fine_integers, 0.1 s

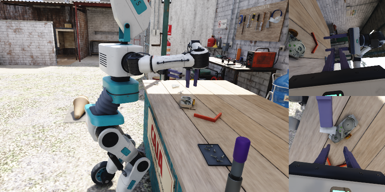R 476 -180 168, 4 2 -100, 100 2 5, 53. L 437 -96 220, 19 -98 -3, 0 -3 100, 18. Base. Camera -344 -1133 479, 42 85 -31, 90 -44 3
47634,-17990,16776,21859,22295,709,5297,43714,-9586,21970,15925,1425,1538,1769,0,0,0

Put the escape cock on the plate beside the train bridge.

47844,-18340,16566,21729,22238,595,5297,43637,-9697,22347,15899,1424,1554,20,-11,-10,-3
